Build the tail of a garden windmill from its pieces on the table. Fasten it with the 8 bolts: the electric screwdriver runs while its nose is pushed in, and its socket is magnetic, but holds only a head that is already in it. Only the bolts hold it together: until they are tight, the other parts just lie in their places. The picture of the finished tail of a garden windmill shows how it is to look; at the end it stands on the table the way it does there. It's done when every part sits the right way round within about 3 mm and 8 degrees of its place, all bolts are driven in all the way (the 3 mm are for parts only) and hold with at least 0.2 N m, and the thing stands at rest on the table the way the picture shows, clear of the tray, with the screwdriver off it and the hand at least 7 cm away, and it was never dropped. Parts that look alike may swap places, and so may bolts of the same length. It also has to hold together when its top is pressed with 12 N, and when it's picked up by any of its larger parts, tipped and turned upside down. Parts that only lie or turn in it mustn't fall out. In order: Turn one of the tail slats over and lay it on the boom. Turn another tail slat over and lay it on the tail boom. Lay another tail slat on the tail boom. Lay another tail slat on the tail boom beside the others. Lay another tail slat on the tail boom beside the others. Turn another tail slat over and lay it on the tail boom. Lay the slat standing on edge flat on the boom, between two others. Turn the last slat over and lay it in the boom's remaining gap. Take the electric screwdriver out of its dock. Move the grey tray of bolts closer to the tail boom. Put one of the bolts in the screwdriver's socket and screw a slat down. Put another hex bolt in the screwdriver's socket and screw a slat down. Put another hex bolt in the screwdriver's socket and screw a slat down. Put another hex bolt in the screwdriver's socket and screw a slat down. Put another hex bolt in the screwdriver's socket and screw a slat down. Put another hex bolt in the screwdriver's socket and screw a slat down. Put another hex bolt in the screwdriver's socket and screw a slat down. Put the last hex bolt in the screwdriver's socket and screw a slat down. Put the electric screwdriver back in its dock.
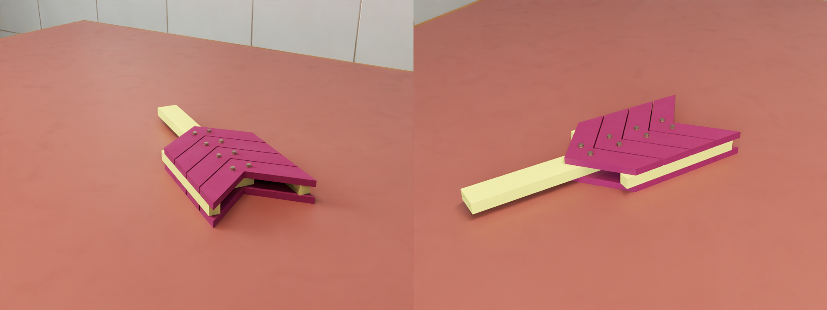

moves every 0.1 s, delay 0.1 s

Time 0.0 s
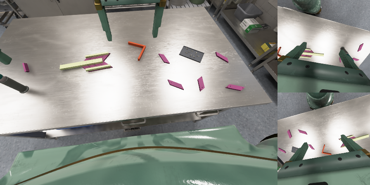C563 R496550317500600500401499489110e568499309 L400555298501600500401500488110e364528242 E493564

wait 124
E504499
E522494
E551486
E585476
E614468
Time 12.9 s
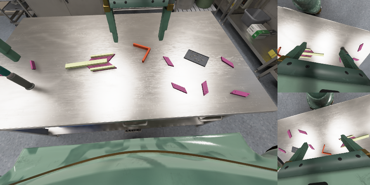C562 R503551316499600500400499497110e574500303 L406556306500600500400500497110e365529253 E498562

E632463
E636462
E624466
E600472
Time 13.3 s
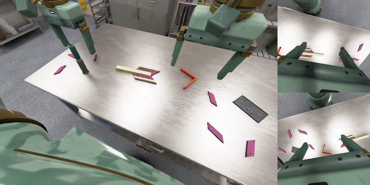C553 R544553302499600500412499548110e598502253 L455558342500600500412500548110e393531317 E529554

E564482
hold
hold
hold
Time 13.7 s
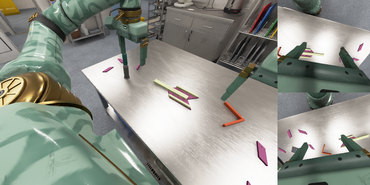C548 R565555281500600500434499575110e599504217 L495560349500600499434500575110e428533348 E549548

hold
hold
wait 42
L500501500500498500500
L501503501501496500500
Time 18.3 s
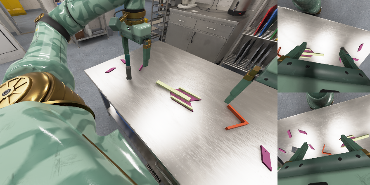C548 R565555280500600500435499576110e599504216 L497560349500600500435500576110e430533349 E550548

L501504501501494499500
R499499499 L502506502501491498500
R499499499 L503508503502489498500
L504509504502487498500
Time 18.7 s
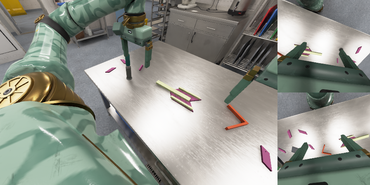C548 R565555280499600500435500576110e599504216 L498563350502600501426500568110e429534349 E549548

L505511505502485497500e496499498
L506513507503484496500
L507514508504482495500
L509516509505481493500
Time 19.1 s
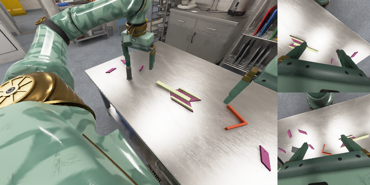C548 R566556281499600500435499576110e599504216 L501569354505600506413502549110e429535349 E550548

L510516511505481491500e493502497
L511516512505480490500
L512516513506480488500
L514516515507481486500
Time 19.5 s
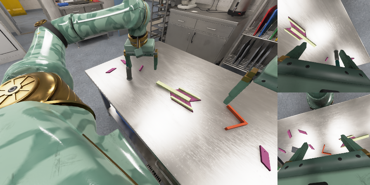C548 R566556281499600500435499576110e599505216 L506577359515597517403512520110e427537348 E550548

L516513516507483485500
L518511515507485483500e492501496
Re500503500 L520508514507487480500
L523504512508491478500e492503496
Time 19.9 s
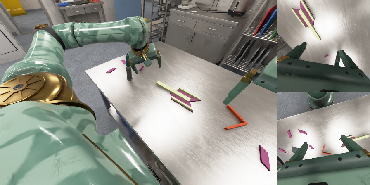C548 R566557281500600500435499576110e599505216 L513584366532589532406534498110e424540347 E550548

L526499511509496478500
L530489507510501477500
L533484501511507477500
L537475498514513478500
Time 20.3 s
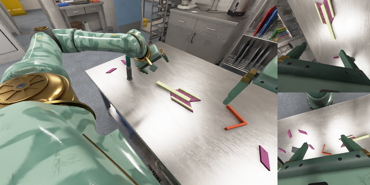C548 R566557281500600500435500576110e600505217 L526582370557569544423563501110e422541346 E550548

L539468491517518479500e502499502
L540463482521523480500
L538460472523527483500
L534463463525530485500e507498504
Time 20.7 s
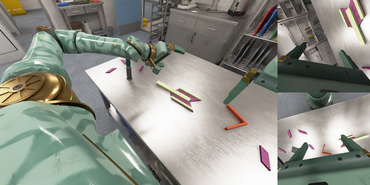C548 R566556281499600500435500576110e599505216 L543568364586536536451578539110e423541346 E550548

L528468456527531487500
L521476449528533490500
L513486444528534493500
L506495443528533495500
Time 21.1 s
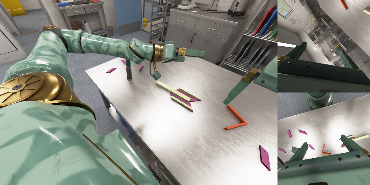C548 R566557281499600500435500576110e599505216 L554556344599513500493558581110e427541348 E550548

L499506444529533497500e510498505
L492517448529532500500e510500505
L486527455528531504500
L481532463528530506500e510499504
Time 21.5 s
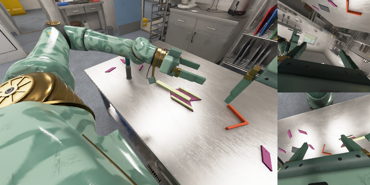C548 R565554280499600500435500576110e599503216 L551558320589520459537519591110e430538349 E550548

L477538471528529507500
L475542481527527509500e510501503
L474542491527524510500
L473542500525521511500e510500503
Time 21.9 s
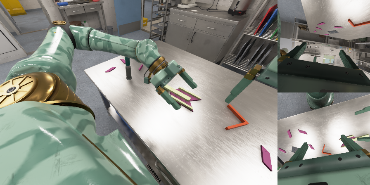C548 R565555280500600500435499576110e599504216 L541577310564550441571491569110e434540351 E549548

L474539508524519512500
L475536516524517513500e509501503
L476531520523514512500
L478526521521511512500e508501502
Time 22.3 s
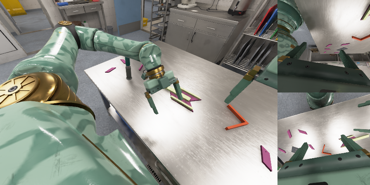C548 R565555280499600500435500576110e599504216 L530593314537578450589485543110e438539352 E549548

L481521524520510512500
L483518526519508511500e508500502
L485513525517506510500
L486509523515505509500e506501502
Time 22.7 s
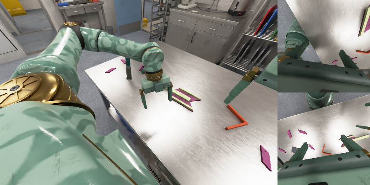C548 R565555280499600500435500576110e599504216 L522603325517594472596491526110e441540353 E549548

L488506521514504508500
L491505519512503507500
L493502517510502505500e504501500
L494501514509501504500
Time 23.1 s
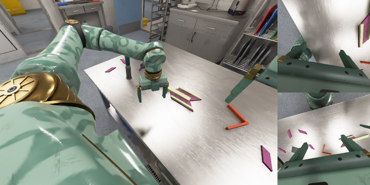C548 R565554280499600500435499576110e599504216 L516605334505599490598497519110e443539353 E549548

L495501511507501504500
L496501508505501503500
L498500505503500502500
L498499502502500501500
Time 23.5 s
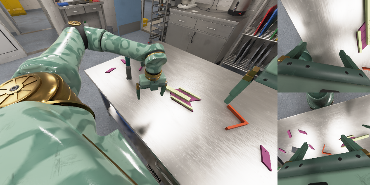C548 R565555280499600500435500576110e599504216 L515607339500600499598500518110e444540353 E549548

hold
hold
hold
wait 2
R500499499 L500499499e500504500
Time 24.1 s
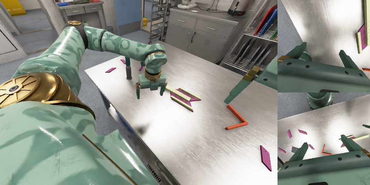C548 R565555280499600500435500576110e599504216 L515607340499600500598501518110e445539354 E550548

L500498499
R499498500e500504500 Le499507502
Le499510503
Le499512503
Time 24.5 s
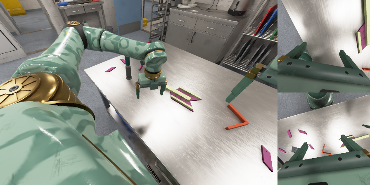C548 R564552280499600500435499576110e598502215 L514603339499600500598501518110e444538353 E550548

Le499512502
R499499498e500507500 Le500513503
Re500510501 Le500513503
Le500513503
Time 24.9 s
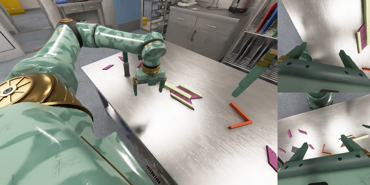C548 R562544277500600500435499576110e596498214 L511596336499600500598500518110e441536352 E550548

Re500508501 L501500501e501511503
R499500499 L500500500
L499501499e501506502
hold
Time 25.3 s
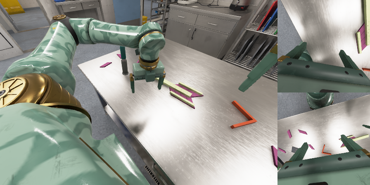C548 R559538275500600500435499576110e593495212 L509589335500600500598500518110e438534351 E549548

hold
hold
hold
hold
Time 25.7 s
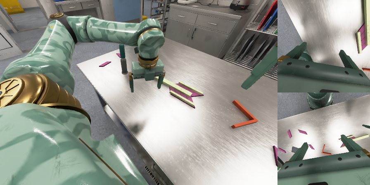C548 R559536274500600500435499576110e592494212 L508588334499600500598501518110e438533351 E550548

hold
R500500500 E495501
E475504
E444509
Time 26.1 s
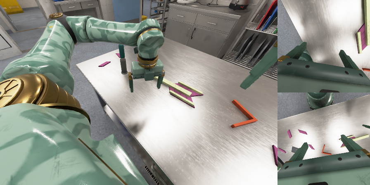C548 R558536275499600500434499575110e593494213 L507588334499600500598501519110e436533350 E549548

E411514
E386519
E374521
E377520
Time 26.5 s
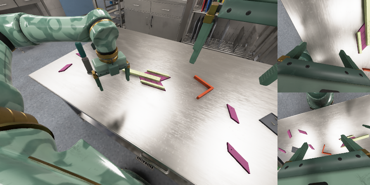C551 R537535295499600500411500545110e593493250 L467587330499600500584501555110e396532318 E526552

E396516
E428511
hold
hold
